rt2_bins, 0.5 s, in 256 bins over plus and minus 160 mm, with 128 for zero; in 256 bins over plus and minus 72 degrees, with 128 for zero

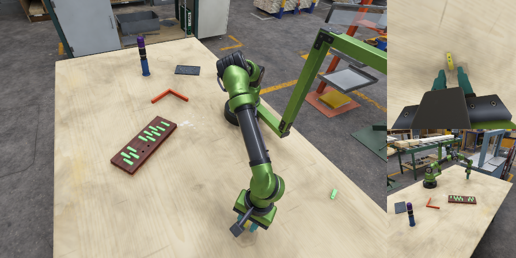R 277 439 796, 0 0 -100, -54 84 -1, 28. Camera 520 583 1430, -29 -63 -72, -91 41 1

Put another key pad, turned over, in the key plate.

0 128 128 123 128 128 128 178
